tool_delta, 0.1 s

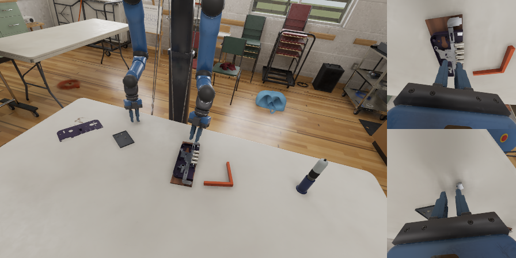R -294 696 896, 7 96 -27, 88 7 47, 23. L 57 611 670, -16 94 -30, 89 1 -45, 20. Base. Camera 724, 5 64 77, 100 -8 0

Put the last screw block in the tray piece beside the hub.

R510506498496512489500 L500500500 B500500500
